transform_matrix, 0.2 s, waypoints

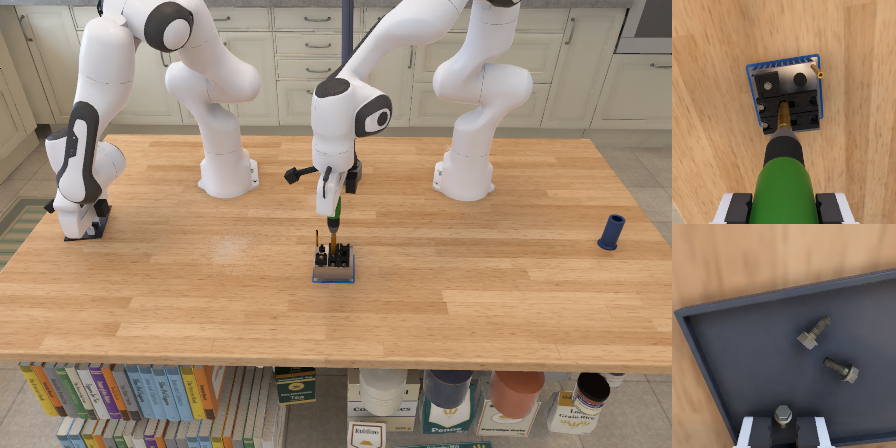R 298 -683 18, 1 0 -100, -100 1 -1, 13. L 435 -26 200, 0 0 -100, -99 15 0, 35. Camera 1416 6 894, -79 -2 -61, -2 100 0
right matrix: -0.007 -1.000 0.006 0.298 -1.000 0.007 -0.001 -0.683 0.001 -0.006 -1.000 0.018; gripper: 0.013
left matrix: -0.152 -0.988 -0.002 0.435 -0.988 0.152 -0.001 -0.026 0.001 0.002 -1.000 0.200; gripper: 0.035

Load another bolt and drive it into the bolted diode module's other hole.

right matrix: -0.006 -1.000 0.005 0.299 -1.000 0.006 -0.001 -0.680 0.001 -0.005 -1.000 0.016
left matrix: -0.153 -0.988 -0.003 0.435 -0.988 0.153 0.002 -0.026 -0.001 0.003 -1.000 0.201; gripper: 0.000
